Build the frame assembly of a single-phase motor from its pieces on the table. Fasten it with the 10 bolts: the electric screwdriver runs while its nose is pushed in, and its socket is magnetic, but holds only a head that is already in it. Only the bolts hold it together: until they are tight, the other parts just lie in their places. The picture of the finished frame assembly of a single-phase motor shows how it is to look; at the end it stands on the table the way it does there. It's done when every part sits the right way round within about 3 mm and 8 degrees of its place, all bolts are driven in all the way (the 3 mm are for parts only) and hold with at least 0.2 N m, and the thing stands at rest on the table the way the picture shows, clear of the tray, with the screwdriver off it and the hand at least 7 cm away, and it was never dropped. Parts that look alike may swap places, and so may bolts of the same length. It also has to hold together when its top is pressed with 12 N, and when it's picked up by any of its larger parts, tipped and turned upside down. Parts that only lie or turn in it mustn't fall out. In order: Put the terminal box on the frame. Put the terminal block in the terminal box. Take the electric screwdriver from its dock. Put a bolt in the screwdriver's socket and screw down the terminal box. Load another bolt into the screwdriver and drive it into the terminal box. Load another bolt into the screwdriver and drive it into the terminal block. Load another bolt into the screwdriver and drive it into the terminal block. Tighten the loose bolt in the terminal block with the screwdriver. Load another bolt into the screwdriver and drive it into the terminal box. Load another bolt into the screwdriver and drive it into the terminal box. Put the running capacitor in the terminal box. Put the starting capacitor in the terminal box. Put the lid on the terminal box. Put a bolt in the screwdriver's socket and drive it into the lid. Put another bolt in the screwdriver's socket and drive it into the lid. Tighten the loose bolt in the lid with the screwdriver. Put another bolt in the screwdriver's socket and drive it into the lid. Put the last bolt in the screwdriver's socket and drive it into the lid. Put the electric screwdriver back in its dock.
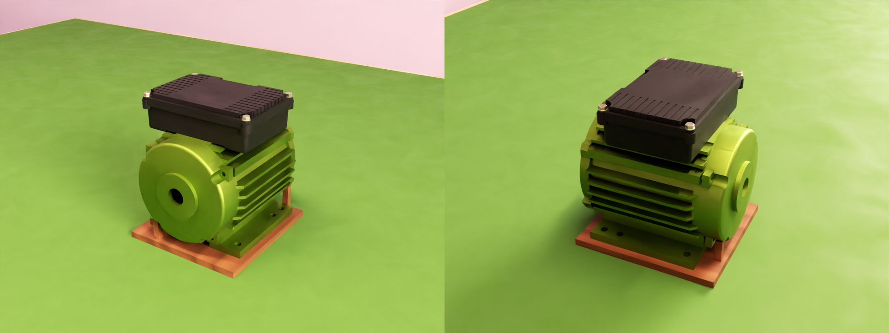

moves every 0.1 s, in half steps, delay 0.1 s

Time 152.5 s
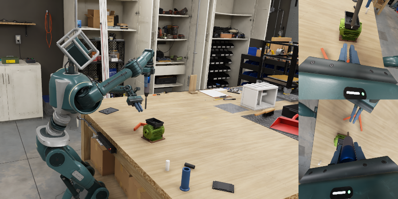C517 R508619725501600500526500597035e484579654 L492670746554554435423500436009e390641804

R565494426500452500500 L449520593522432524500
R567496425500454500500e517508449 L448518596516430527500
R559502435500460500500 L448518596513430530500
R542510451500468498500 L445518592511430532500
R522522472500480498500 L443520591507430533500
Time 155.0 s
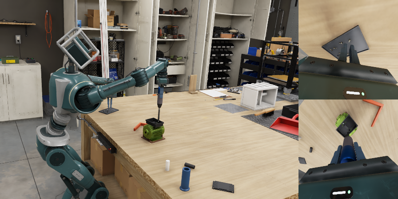C517 R525630705501600500484500599035e492587637 L428700837503597476599501517009e363631810

hold
hold
hold
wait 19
R500500500 L500502500500498500500
R500504498 L500506500500494500500
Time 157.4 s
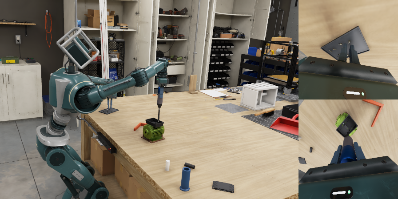C517 R525630705501600500484500599035e492587637 L428700837504597477598501517009e363631810

R500508498 L500508500500494500500
R500508498 L498508502500496500500
R500508500 L498508502
R500508500 L500510500
R500506498 L500510500
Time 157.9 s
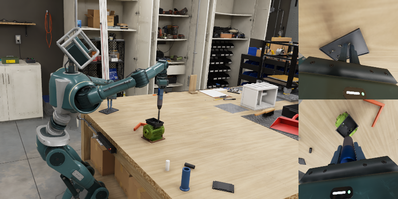C517 R525633705501600500484500599035e492588637 L428703837504597477598501521009e364631810

R500506498 L500508502
R500496500 L500500500
hold
hold
hold
